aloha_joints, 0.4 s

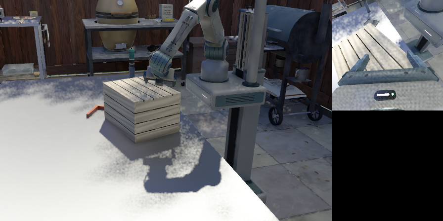R joints -53 44 -16 89 -18 93 -24, 431 211 228, -23 -76 -60, -93 35 -8, 110. Torso joints 527. Base. Camera 855 1555 662, -30 -88 -37, -95 31 2
[-0.922, 0.767, -0.281, 1.560, -0.314, 1.627, -0.418, 1.00, 0.527, 0.000, 0.000, 0.000]

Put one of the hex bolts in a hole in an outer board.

[-0.800, 0.594, -0.313, 1.707, -0.110, 1.376, -0.294, 1.00, 0.527, 0.000, 0.000, 0.000]
